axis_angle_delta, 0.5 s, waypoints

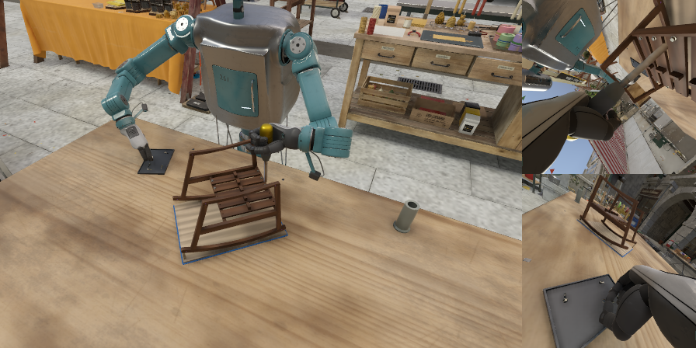R 508 -160 16, -12 14 -98, 54 84 5, 0, tips 17 40 106, 19 53 107, 7 44 69. L 574 286 267, 76 -64 -4, 64 76 1, 0, tips 36 -63 103, 20 -36 70, 6 -35 69. Base. Camera 1086 590 678, -68 -34 -65, -46 89 1

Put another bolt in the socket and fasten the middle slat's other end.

right position: 0.0 0.0 0.0; thumb: 0.0 0.0 0.0; index: 0.0 -0.1 -0.1; middle: 0.0 0.0 0.0
left position: 0.0 0.0 0.0; rotation: 0.63 0.78 0.00 0.3; thumb: -0.1 -0.2 -0.1; index: 0.2 -1.0 -1.5; middle: 0.1 -1.2 -1.1
